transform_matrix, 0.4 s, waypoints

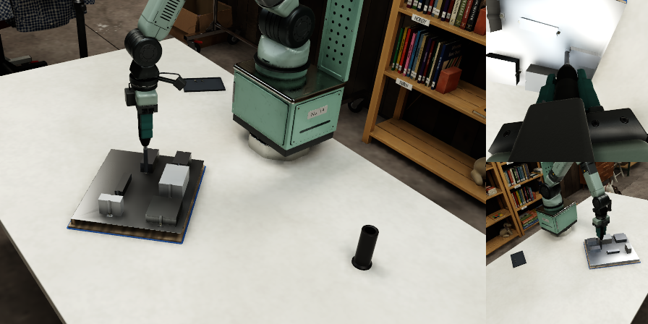R 436 -50 927, 1 0 -100, -35 -94 0, 33. Camera 1040 1032 1687, -54 -62 -57, -78 62 7
matrix: 0.938 -0.346 0.008 0.436 -0.346 -0.938 0.000 -0.050 0.008 -0.003 -1.000 0.927; gripper: 0.033

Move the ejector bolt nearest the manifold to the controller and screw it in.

matrix: 0.999 -0.054 0.005 0.436 -0.054 -0.999 0.004 -0.052 0.005 -0.004 -1.000 0.926; gripper: 0.000
